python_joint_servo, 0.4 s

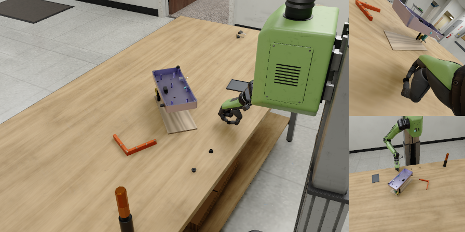R joints -41 37 118 -44 47, 277 -328 17, 0 -2 -100, 97 -26 1, 4, tips 17 32 107, 18 59 108, 7 45 66, -10 42 59. Torso joints 761. Base. Camera -17 878 937, 34 -74 -58, -92 -39 -4
arm.servo_j([-0.707, 0.651, 2.055, -0.773, 0.826])
arm.gripper.move(0.004)
arm.move_thumb(0.017, 0.032, 0.107)
arm.move_index(0.018, 0.059, 0.108)
arm.move_middle(0.007, 0.045, 0.066)
arm.move_ring(-0.010, 0.042, 0.059)
torso.move(0.761)
base.move(0.000, 0.000, 0.000)

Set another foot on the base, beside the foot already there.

arm.servo_j([-0.500, 0.672, 2.064, -1.021, 0.831])
arm.gripper.move(0.000)
arm.move_thumb(0.017, 0.035, 0.105)
arm.move_index(0.018, 0.056, 0.107)
